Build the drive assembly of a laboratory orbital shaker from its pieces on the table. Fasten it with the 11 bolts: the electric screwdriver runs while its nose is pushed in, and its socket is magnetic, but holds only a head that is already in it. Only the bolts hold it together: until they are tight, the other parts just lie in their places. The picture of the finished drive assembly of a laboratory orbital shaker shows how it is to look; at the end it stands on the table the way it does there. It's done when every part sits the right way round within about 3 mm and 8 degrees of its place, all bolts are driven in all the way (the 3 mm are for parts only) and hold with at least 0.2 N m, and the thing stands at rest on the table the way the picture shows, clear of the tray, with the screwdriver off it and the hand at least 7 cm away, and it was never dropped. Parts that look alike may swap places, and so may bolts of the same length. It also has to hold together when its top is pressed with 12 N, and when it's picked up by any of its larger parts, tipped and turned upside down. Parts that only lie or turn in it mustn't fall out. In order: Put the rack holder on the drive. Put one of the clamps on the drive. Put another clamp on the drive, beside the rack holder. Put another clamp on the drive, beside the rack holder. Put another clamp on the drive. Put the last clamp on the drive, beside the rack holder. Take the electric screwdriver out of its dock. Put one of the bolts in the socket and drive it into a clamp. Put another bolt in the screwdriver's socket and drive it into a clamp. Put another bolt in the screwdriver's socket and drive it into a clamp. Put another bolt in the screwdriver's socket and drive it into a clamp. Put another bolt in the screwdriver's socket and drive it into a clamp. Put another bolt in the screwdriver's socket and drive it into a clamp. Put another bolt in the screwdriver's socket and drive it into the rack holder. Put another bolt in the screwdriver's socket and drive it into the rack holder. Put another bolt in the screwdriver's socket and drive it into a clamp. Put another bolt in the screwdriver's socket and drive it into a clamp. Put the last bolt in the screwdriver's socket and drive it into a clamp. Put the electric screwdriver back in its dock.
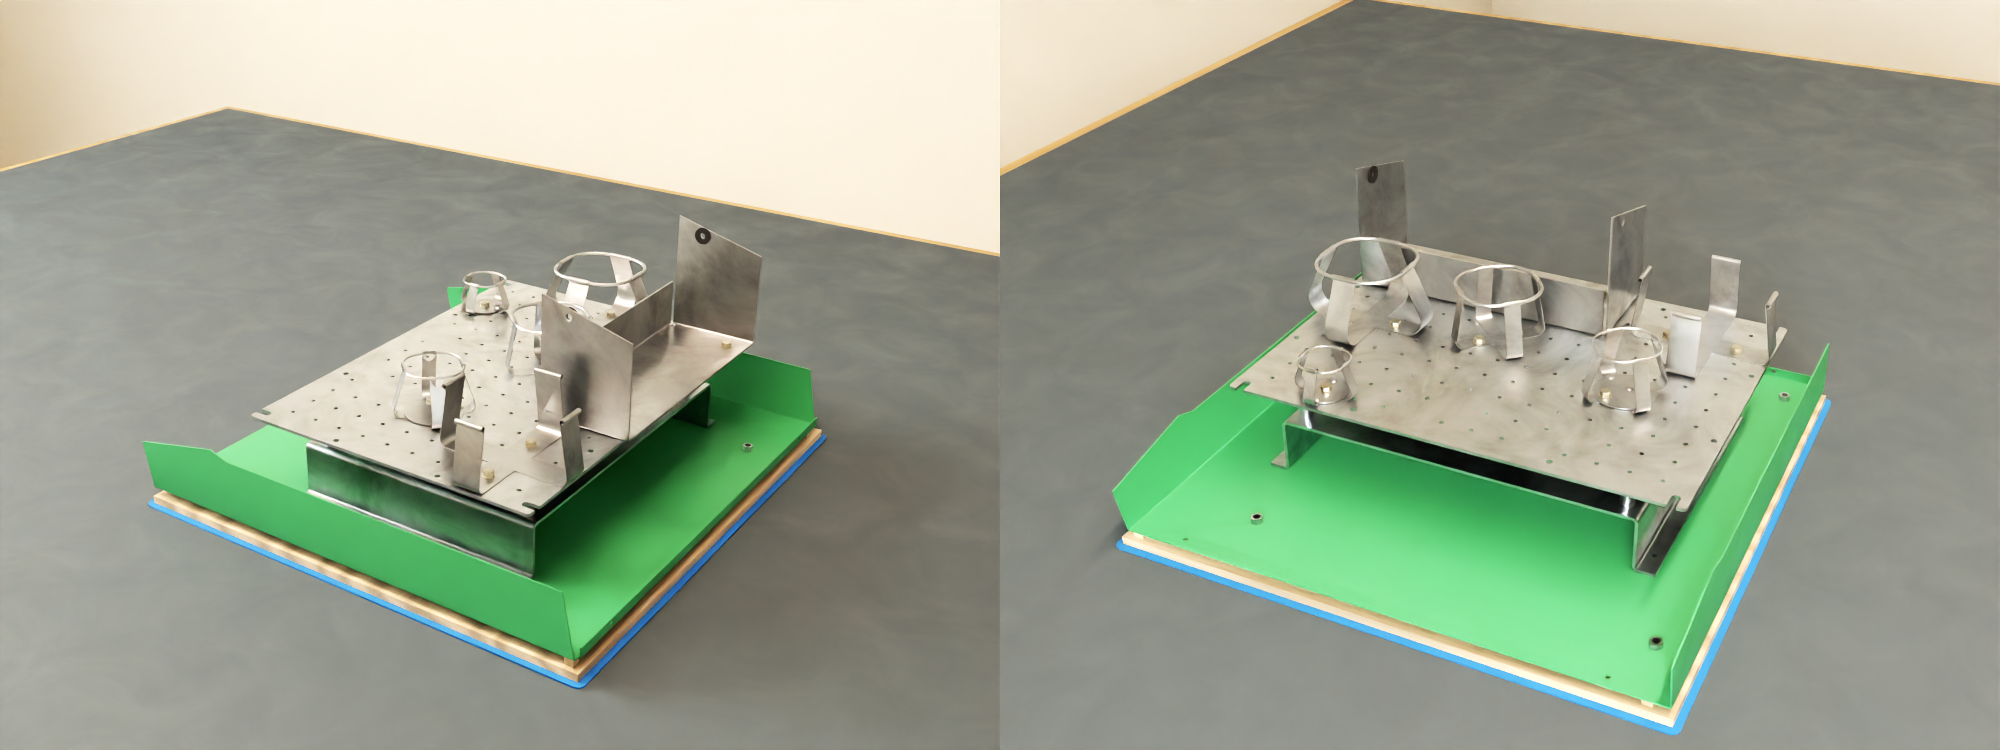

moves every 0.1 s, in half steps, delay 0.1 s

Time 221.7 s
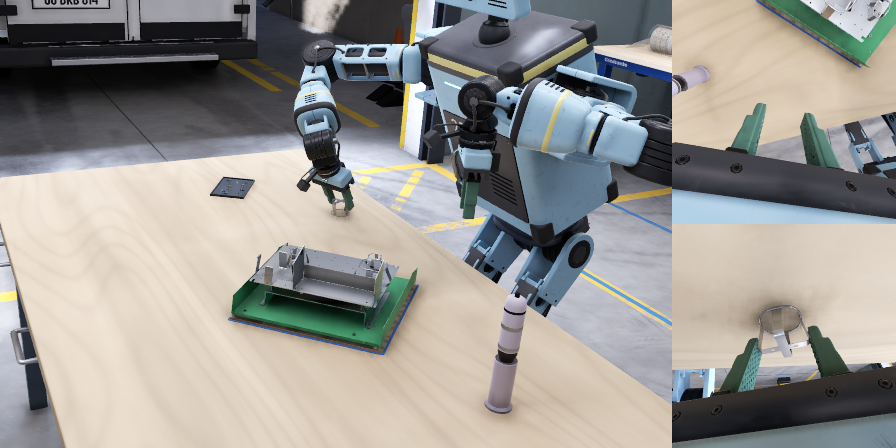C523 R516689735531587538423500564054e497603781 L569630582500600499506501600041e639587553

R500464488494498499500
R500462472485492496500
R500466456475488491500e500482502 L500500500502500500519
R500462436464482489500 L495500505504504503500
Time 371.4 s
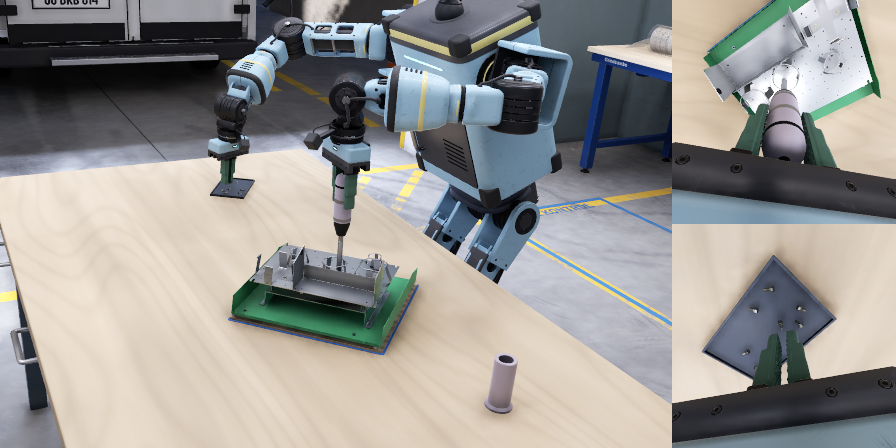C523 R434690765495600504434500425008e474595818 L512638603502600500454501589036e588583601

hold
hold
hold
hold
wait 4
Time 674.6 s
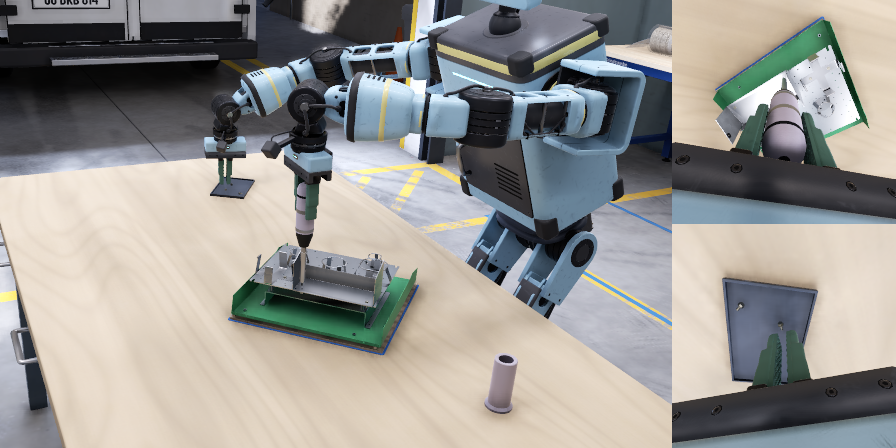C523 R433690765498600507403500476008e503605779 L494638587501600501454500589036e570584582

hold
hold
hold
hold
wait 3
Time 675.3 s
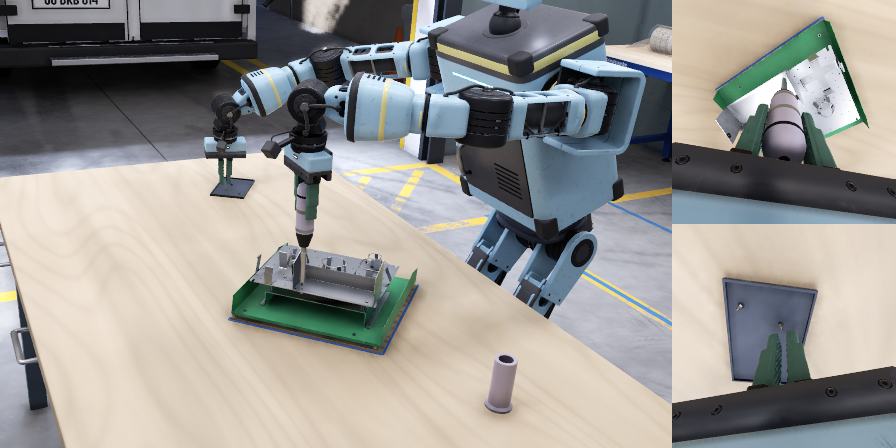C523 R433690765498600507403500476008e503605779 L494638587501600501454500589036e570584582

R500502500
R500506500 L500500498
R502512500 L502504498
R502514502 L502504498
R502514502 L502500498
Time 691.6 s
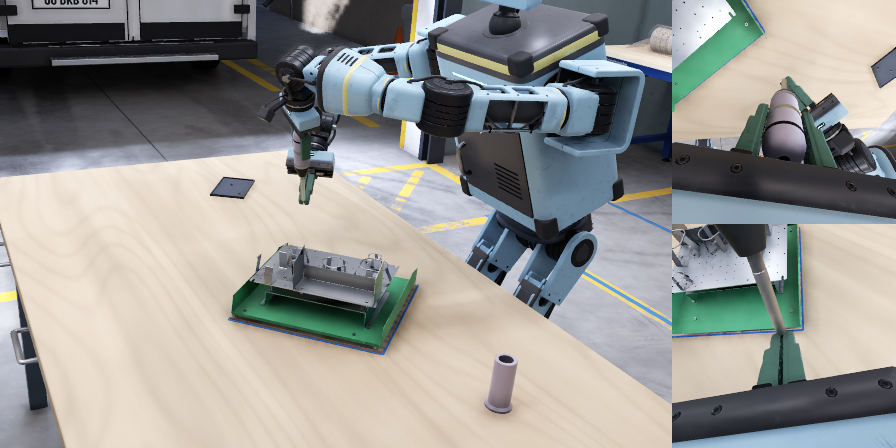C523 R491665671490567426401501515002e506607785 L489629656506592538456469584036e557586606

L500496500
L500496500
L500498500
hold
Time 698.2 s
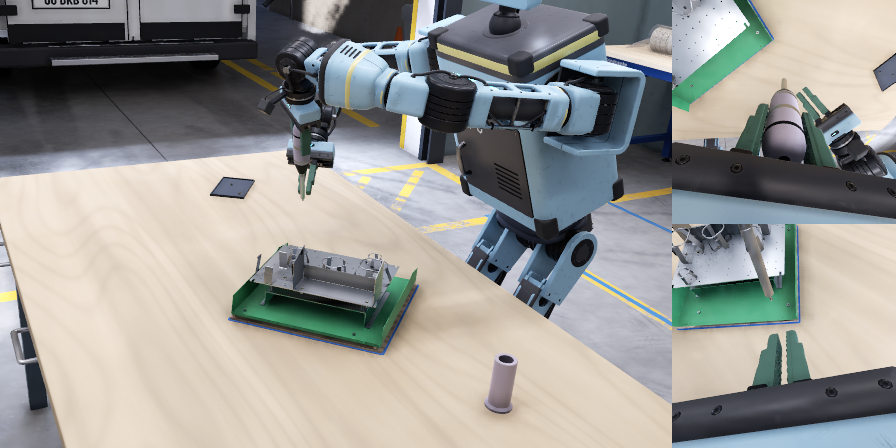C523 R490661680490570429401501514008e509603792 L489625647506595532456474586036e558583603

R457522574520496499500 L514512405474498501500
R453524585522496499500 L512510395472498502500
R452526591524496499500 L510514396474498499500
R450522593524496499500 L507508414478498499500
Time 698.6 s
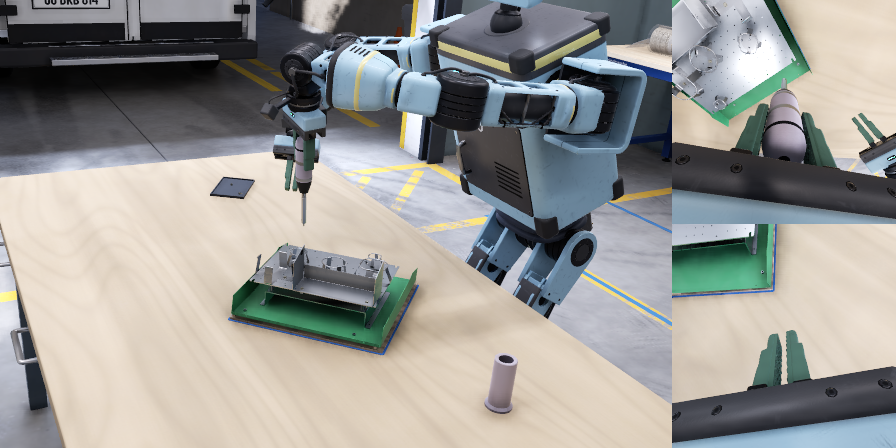C523 R480666698493580440401499511008e513599798 L492628625505599513455491589036e562581595

R450524591524494499500 L504510435482498500500
R450524593524494499500 L501522460488498502500e506500487
R450522595526496499500 L501536476494500501500
R450520591526496499500e501490504 L503534490
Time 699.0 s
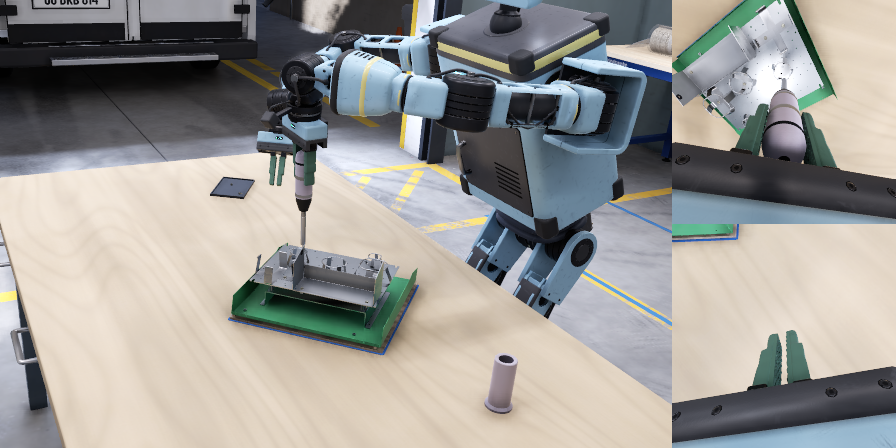C523 R469671718496589455400499507008e515598801 L492634615504600503454499589036e564582592

R445520590526496499500 L502524498
R446522592524496501500 L500512500
R448522594524496501500 L500502500
R448524596526496499500
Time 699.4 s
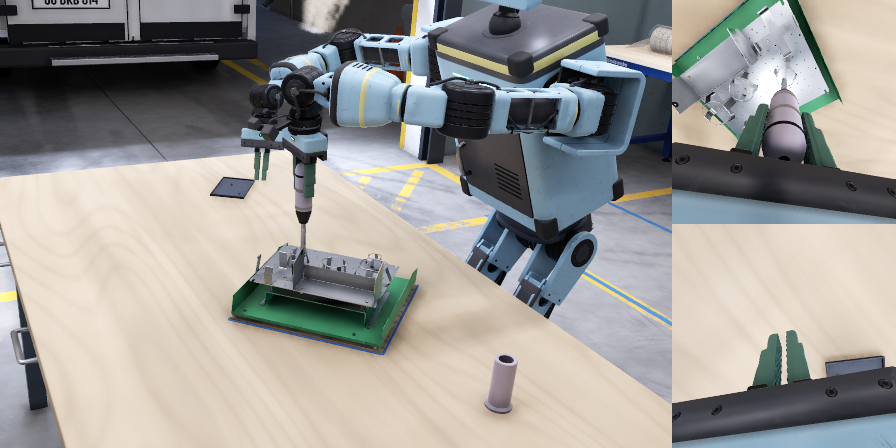C523 R457676738497596472400498504008e515597800 L492637615504600503454499589036e564584591

R448522592524496499500 L500498502
R448522594524496501500
R450520595526494501500e483500478
R453520589524494499500
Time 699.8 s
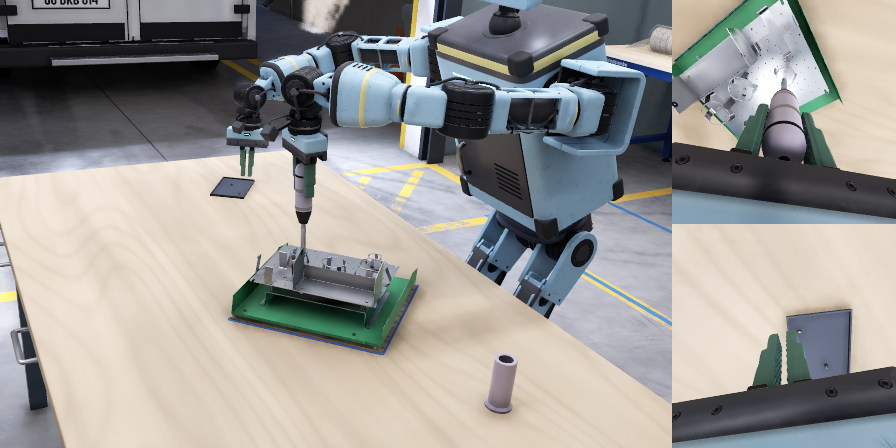C523 R447681758499600490400499500008e511598796 L492637615504600503454499589036e564584591

R452518583522496499500
R461518568520498499500
R469516555516498502500
R481518537512498500500
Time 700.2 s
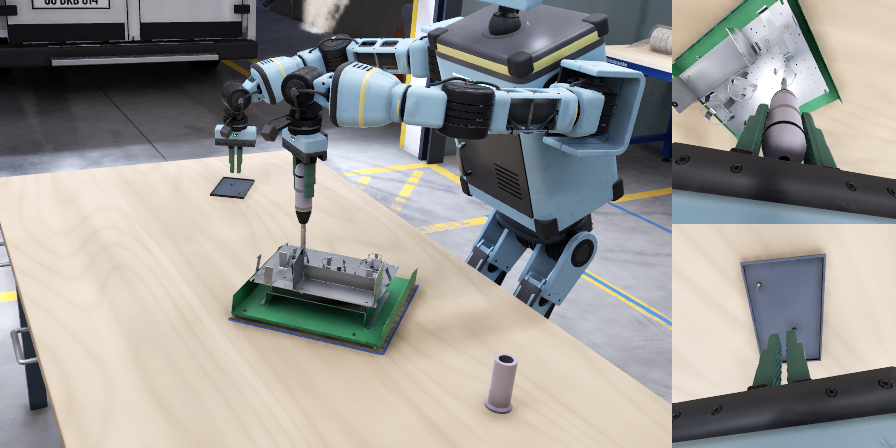C523 R438684774500600504400500497008e507601790 L492637615504600503454499589036e564584591

R489526522
R495528509
R499522504502500502500
R500512502
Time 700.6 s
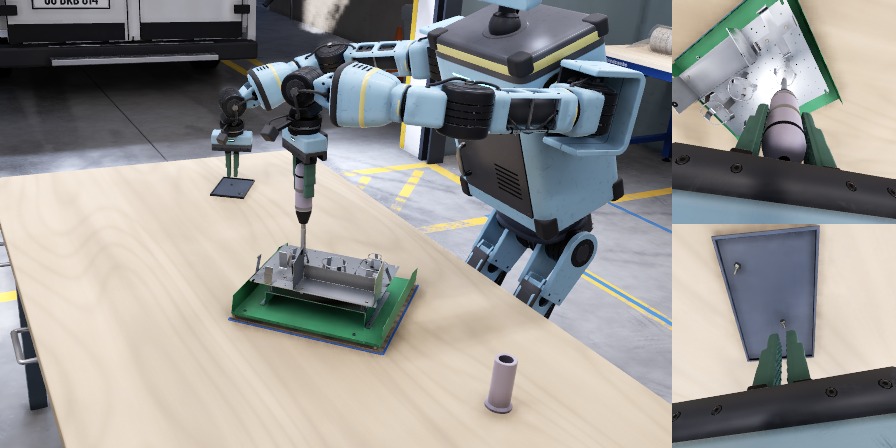C523 R436690777500600507400501497008e506604787 L492637615504600503454499589036e564584591

hold
hold
hold
R500500500
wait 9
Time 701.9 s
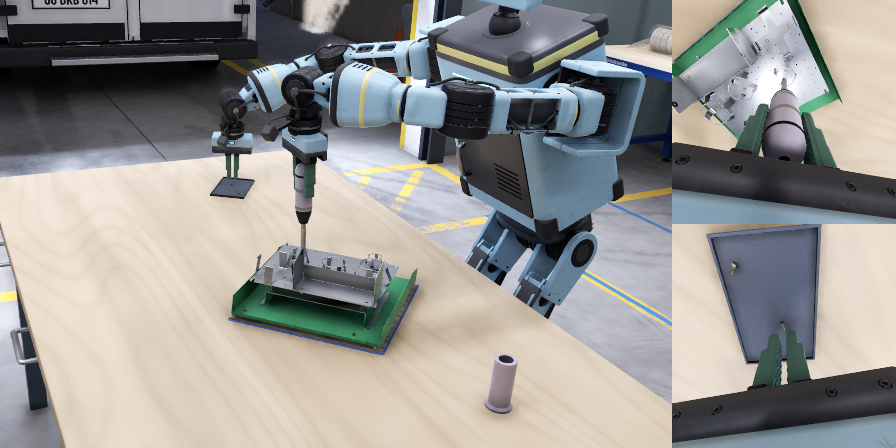C523 R437690777500600508400500497008e506604787 L492637615504600503454499589036e564584591

hold
hold
hold
hold
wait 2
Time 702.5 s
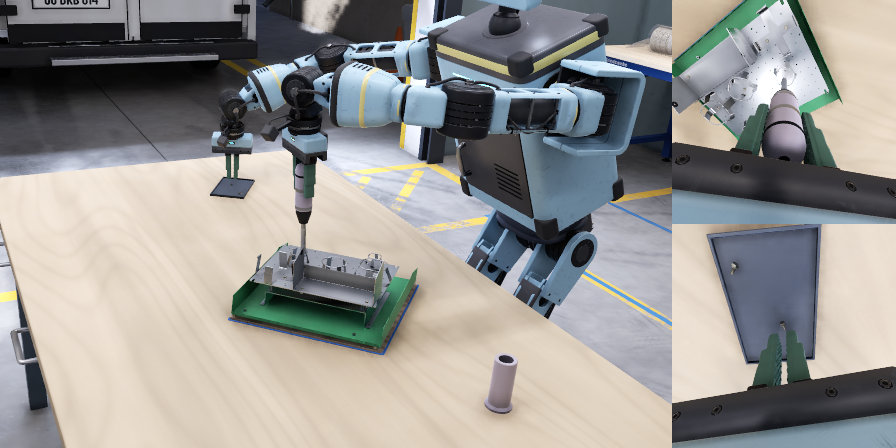C523 R437690777500600508400500497008e506604787 L492637615504600503454499589036e564584591

hold
hold
hold
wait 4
R500504500500498500500 L500500500
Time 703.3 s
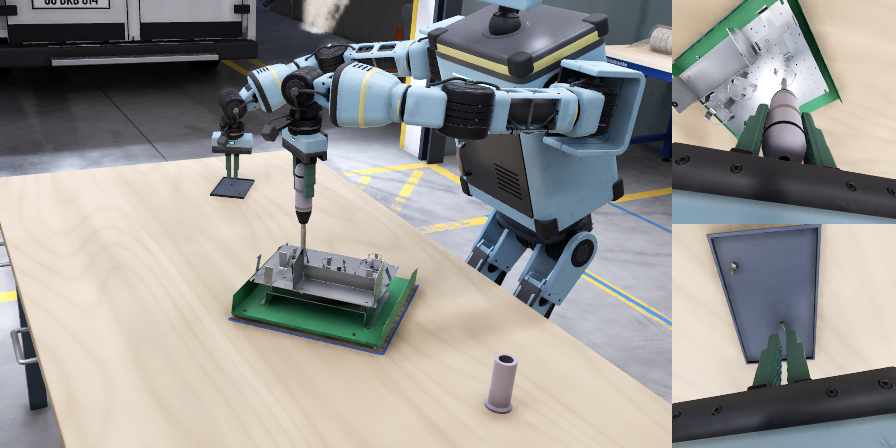C523 R437690777500600508400500497008e506604787 L492637615504600503454499589036e564584591

R500512500500492500500 L500502498
R498516500500492500500 L500504498
R498516500500494500500 L502504500
R500514500 L502504500
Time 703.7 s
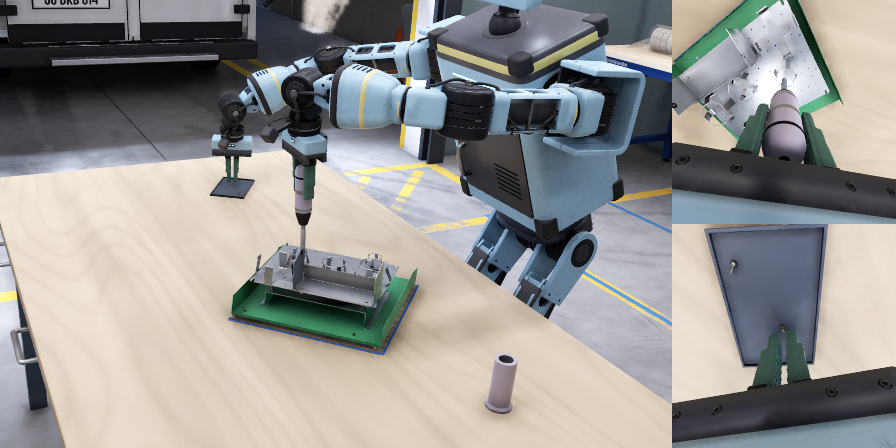C523 R436693777500600508400500492008e506606785 L492639615504600503454499589036e564585591

R500512502500498500503
R500508502498498500503 L500502500
L500504500
R500500500500500500496
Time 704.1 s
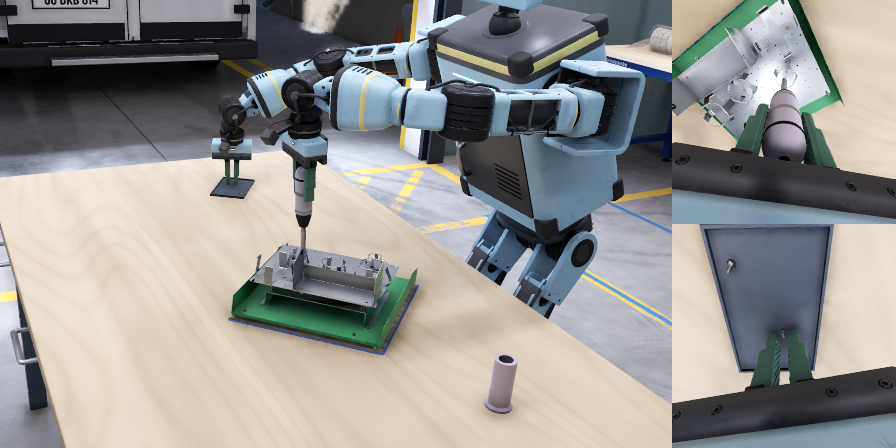C523 R436695777499600507400500491011e506607785 L492640615504600503454499589036e564585591

L500500502
R500500498 L500500502
R501500496
R501500494
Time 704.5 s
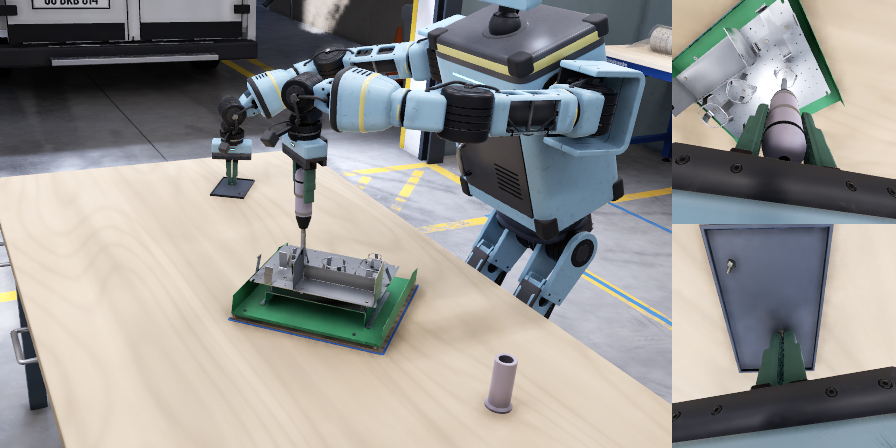C523 R436695777500600507400500491003e505607784 L492640615504600503454499589036e564585591

R499502496
R498504498
hold
R500504498
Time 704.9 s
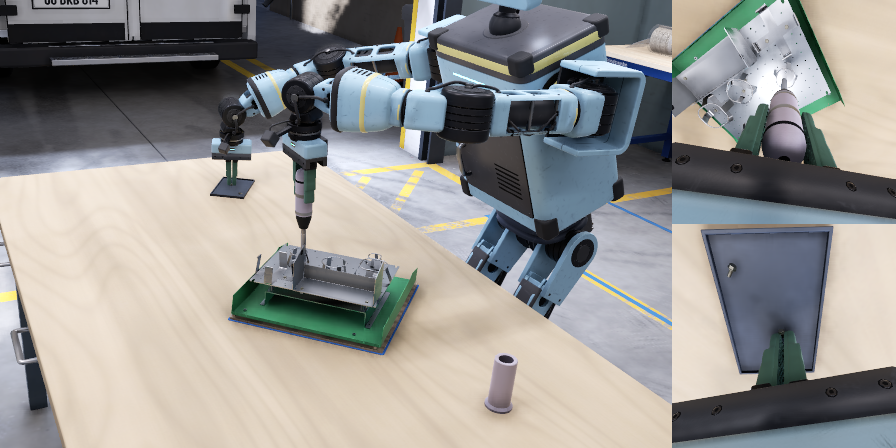C523 R436695776500600507400500491003e505607784 L493640615504600503454499589036e564585591

R500504498500500500495
hold
hold
hold
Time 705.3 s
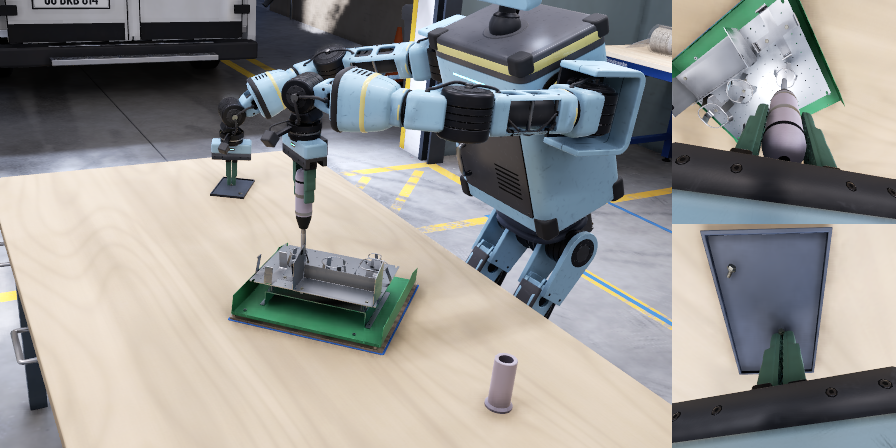C523 R436695776499600507400500491002e505607784 L493640615504600503454499589036e564585591

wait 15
R500498500 L500500500
R500492498
R501484496 L500504498
R507478489498502500500 L500508500
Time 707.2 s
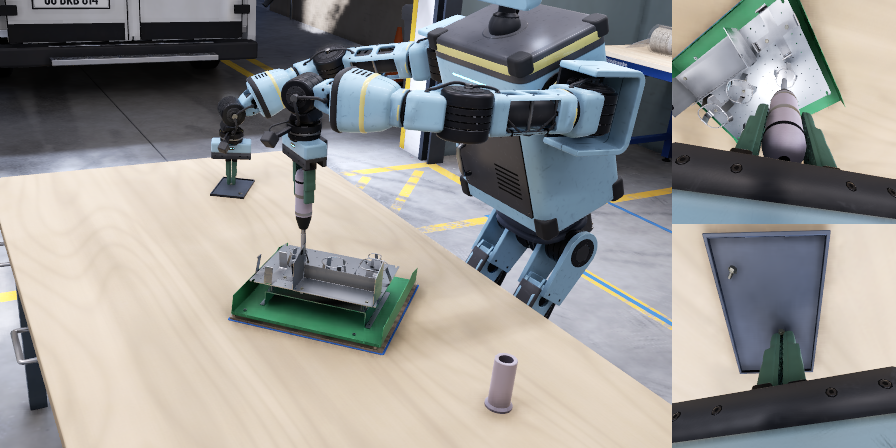C523 R436693775500600507400500491002e505606785 L492641615504600503454499589036e564586591

R515480474492502501500 L500510500
R524484456488502500500 L498514500
R534486437484504500500 L500516500e498502502
R540482422480504501500
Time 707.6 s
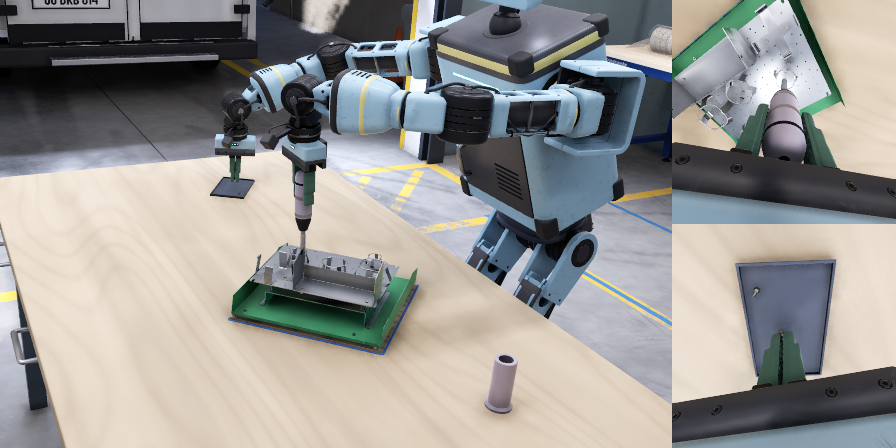C523 R441689766499600499400499493002e508603790 L492642615504600503454499589036e564586591

R543478414478504499500 L502514500
R544476405476506499500
R546474403476506499500
R548476409476504499500e511488519
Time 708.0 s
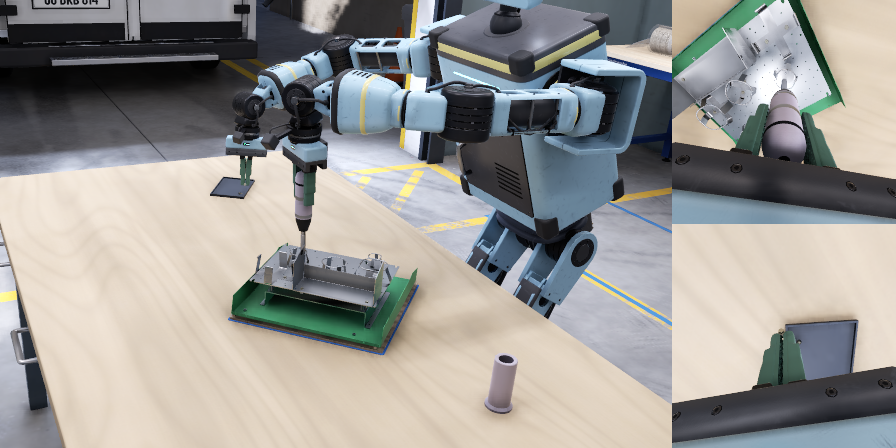C523 R451684747498598483400498497002e511601796 L493642615504600503454499589036e564586591

R551478411476504501500
R548478409476506501500
R546476407476506499500
R546478405476504499500
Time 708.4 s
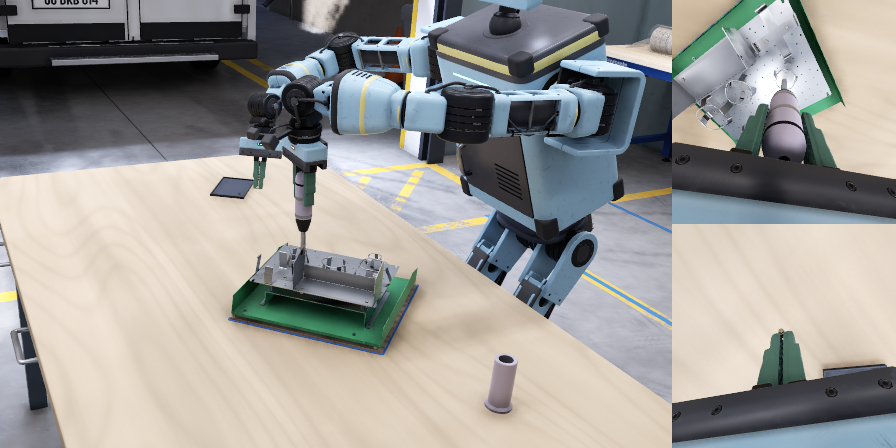C523 R462679727497594466400497502002e513599798 L493642615504600503454499589036e564586591

R546476405476504501500
R550474407476504501500e495498495
R552472404476504499500
R550472403476504499500
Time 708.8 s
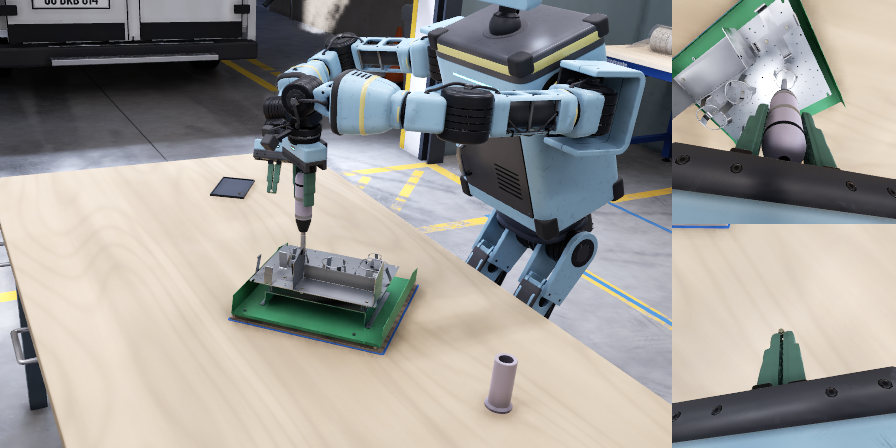C523 R472674707495586450400497506002e512600797 L493642615504600503454499589036e564586591

R547476401476506499500
R546478403476506501500
R546478409476504501500
R547476415478504501500e486512472
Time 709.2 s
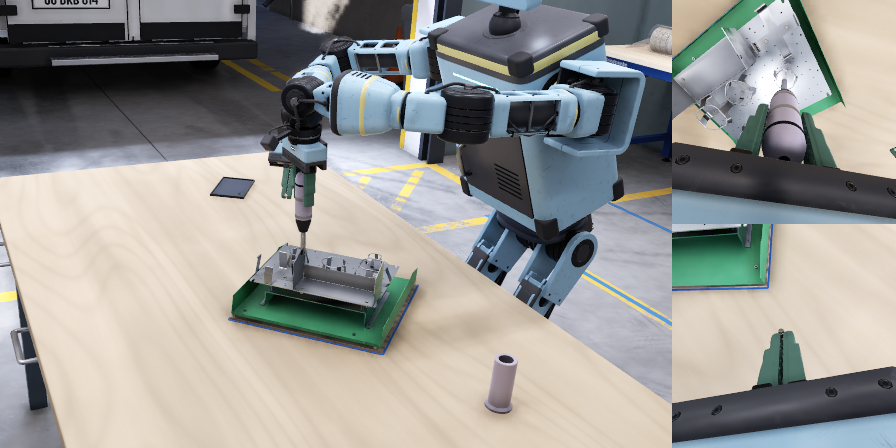C523 R482669686492576436401498510002e509603791 L493642615504600503454499589036e564586591

R543478426480504501500
R536484437484504500500
R524492456488502500500
R514492472492502501500
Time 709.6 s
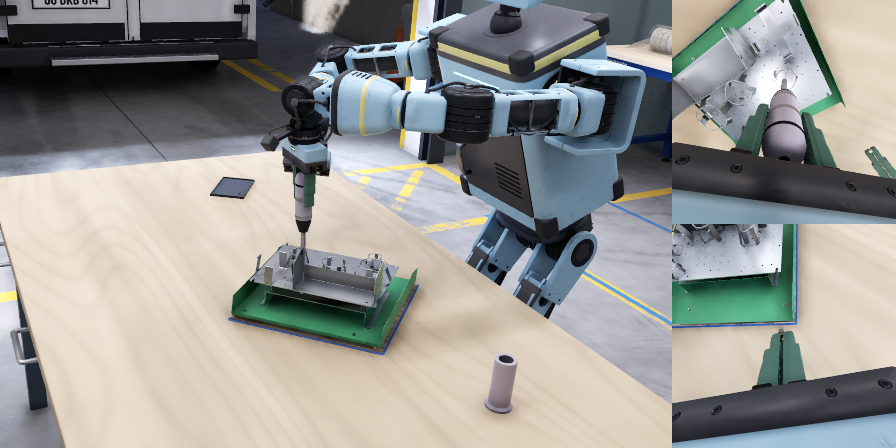C523 R490665672490568427401499513002e506607786 L493642615504600503454499589036e564586591

R506496485496502501500
hold
hold
R500502500
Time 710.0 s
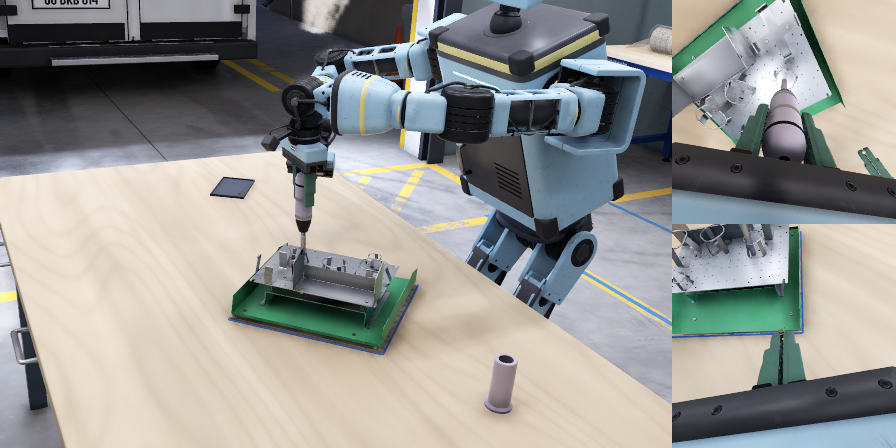C523 R491664670489566426401499513002e506608785 L493642615504600503453499588036e564586591

hold
hold
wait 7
L500504500
L500498500
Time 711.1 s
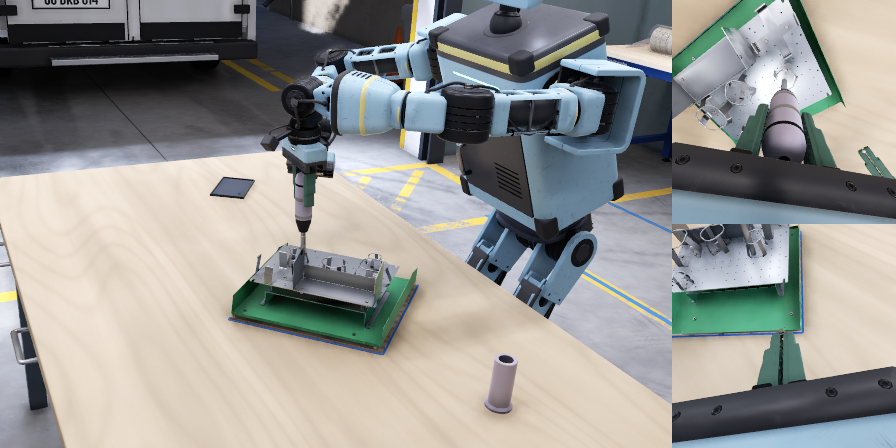C523 R491664670489566426401499513002e506608785 L493642615504600503454499589036e564586591

L500486500
L500474500
L498456502502500500500
L497450510
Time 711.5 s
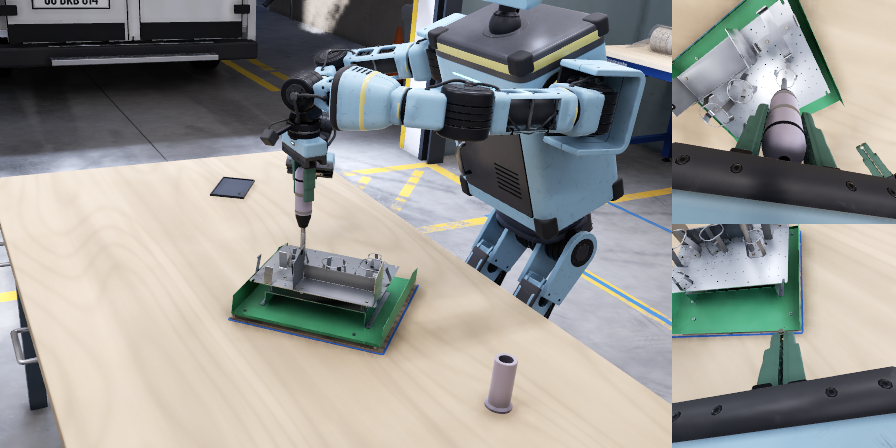C523 R491664670489566426401499513002e506608785 L492637615504600504454499589036e564583591

L495456523504500499500
L493464539510500499500
L490472562518502498500
L491478584522502499500e484498528
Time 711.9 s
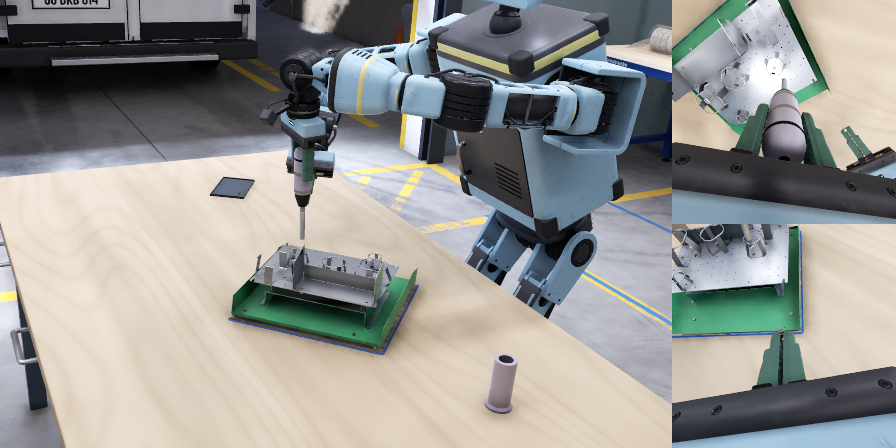C523 R491664670489566426401499513002e506608785 L491629623505599511454492589036e562581596

Re498494498 L492480596524502501500
L491476600528502500500
L490474592528502500500
L492486576522502497500
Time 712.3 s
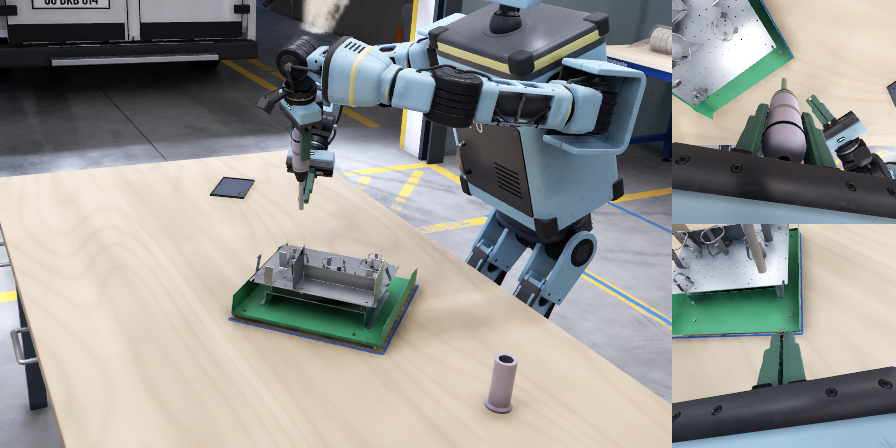C523 R491664670489566426401499513002e506607785 L489624644506595530456475586036e558582603

L493490553516500500500
L497498541510500501500
L501510522506500499500
L500512512
